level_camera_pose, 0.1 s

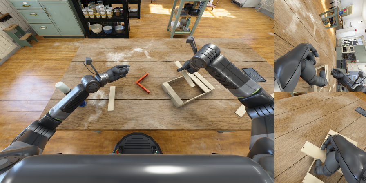R 279 424 431, -38 89 25, 83 20 52, 19, tips 16 23 107, 17 70 107, 6 45 63, -10 43 56, -22 42 51. L -39 363 387, 98 -14 11, 3 -47 -88, 30, tips 15 -16 107, 16 -78 107, 6 -44 74, -10 -40 66, -22 -39 60. Base. Head 0 53. Camera 1325, 0 85 53, 100 0 0
R570606358462589525583520552019t500500500i500500500m500500500r500500500l500500500 L490591347598486511503453412030t500500500i500500500m500500500r500500500l500500500 B500500500 E500500

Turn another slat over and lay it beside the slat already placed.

R579612356479595524588508548005t500508497i501492497l501499501 L490591347598486511503453412031
